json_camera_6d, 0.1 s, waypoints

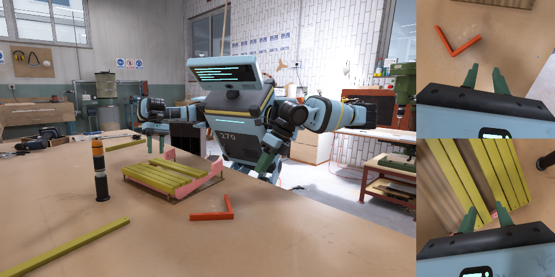R -231 54 1043, 4 99 -16, -79 -6 -61, 44. L 178 102 794, -42 87 25, 61 7 79, 33. Base. Camera 1153, 0 -98 -22
{"right": {"position": [-0.231, 0.054, 1.043], "rotation": [0.616, -0.153, -0.773, -0.786, -0.064, -0.614], "gripper": 0.044}, "left": {"position": [0.178, 0.102, 0.794], "rotation": [-0.670, -0.483, 0.563, 0.610, 0.074, 0.789], "gripper": 0.033}, "base": [0.000, 0.000, 0.000]}

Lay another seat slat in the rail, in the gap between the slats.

{"right": {"position": [-0.256, 0.041, 1.091], "rotation": [0.528, -0.119, -0.841, -0.849, -0.046, -0.527], "gripper": 0.044}, "left": {"position": [0.178, 0.102, 0.794], "rotation": [-0.671, -0.474, 0.569, 0.611, 0.080, 0.787], "gripper": 0.033}, "base": [0.000, 0.000, -0.001]}
